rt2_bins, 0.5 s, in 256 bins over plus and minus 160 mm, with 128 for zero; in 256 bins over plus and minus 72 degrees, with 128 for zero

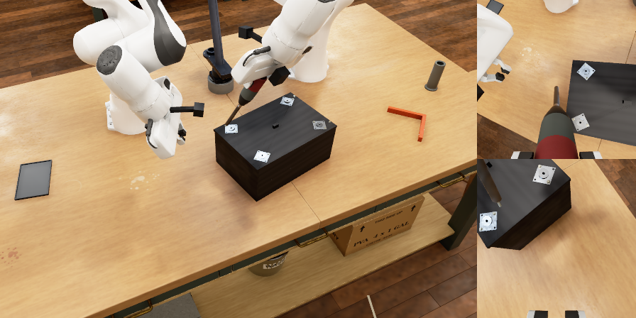R 470 -309 249, 8 46 -89, 88 -45 -15, 13. L 513 -121 392, -33 -32 -89, -33 92 -21, 36. Camera 1279 -528 998, -64 30 -71, 43 91 0

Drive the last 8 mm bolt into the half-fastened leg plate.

0 128 83 128 96 134 126 213 72 190 117 148 119 156 254
